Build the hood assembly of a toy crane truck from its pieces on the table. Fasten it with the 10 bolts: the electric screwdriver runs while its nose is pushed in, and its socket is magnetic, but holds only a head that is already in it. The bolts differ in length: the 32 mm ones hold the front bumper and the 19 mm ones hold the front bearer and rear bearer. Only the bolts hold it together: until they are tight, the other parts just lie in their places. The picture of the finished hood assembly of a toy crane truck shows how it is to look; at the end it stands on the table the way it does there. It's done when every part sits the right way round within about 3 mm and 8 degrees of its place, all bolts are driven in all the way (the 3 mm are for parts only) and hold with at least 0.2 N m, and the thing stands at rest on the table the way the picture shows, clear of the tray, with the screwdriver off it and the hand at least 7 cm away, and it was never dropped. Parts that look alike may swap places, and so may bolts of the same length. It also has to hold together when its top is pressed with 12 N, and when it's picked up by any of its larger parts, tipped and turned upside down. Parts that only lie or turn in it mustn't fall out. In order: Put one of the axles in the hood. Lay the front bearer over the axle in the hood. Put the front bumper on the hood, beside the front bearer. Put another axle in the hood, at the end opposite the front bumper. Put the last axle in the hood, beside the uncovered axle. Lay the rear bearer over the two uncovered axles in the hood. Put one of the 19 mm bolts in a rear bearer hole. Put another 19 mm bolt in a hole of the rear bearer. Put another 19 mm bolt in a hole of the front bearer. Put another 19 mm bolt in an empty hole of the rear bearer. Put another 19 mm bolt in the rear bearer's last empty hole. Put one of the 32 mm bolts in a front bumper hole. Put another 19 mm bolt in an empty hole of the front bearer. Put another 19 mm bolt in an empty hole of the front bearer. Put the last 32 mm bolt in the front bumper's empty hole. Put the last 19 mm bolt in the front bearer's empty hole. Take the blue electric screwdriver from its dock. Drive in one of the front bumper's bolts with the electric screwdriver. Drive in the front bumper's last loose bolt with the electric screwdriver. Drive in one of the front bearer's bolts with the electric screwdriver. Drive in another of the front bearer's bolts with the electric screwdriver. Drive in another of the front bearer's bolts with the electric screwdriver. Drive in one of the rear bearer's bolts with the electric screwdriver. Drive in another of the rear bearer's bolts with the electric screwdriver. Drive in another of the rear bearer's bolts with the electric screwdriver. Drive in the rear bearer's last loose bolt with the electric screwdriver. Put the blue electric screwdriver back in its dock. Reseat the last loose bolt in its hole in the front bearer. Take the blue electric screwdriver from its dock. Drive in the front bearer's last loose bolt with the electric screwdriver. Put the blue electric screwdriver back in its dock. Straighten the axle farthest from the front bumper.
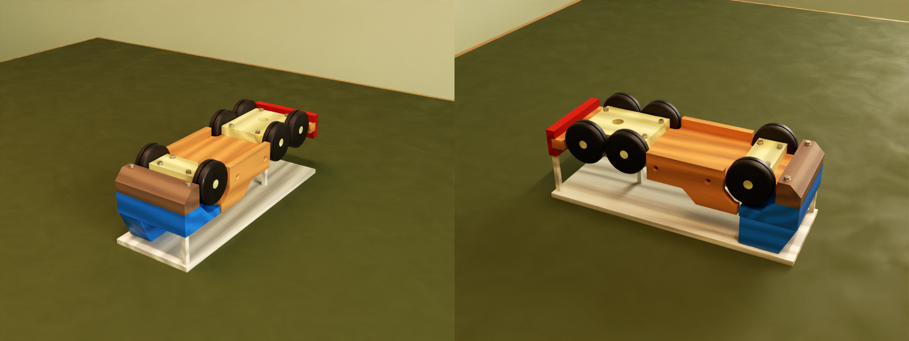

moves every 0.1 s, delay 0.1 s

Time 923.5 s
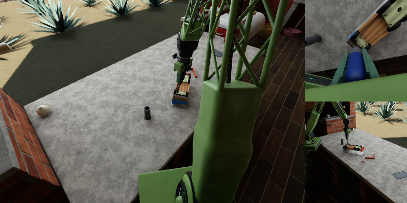C547 R537634418500600498569501572032e538478350 E492548

hold
hold
R501505501
hold
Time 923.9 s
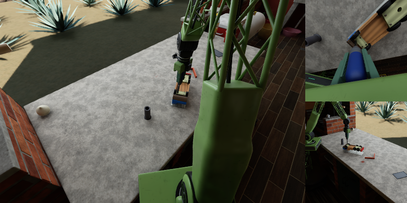C547 R537634418501600498569501572032e538478350 E492548

R501504500
hold
hold
hold
